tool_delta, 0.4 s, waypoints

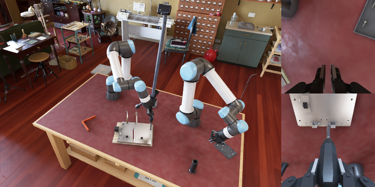R 103 1020 1067, 34 94 -4, 9 1 100, 32. L 561 1135 913, -38 88 29, 65 48 -59, 10. Camera 1252, 1 61 79, 100 -2 0

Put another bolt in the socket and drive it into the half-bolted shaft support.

R500500499500500500490 L541590498455507530500
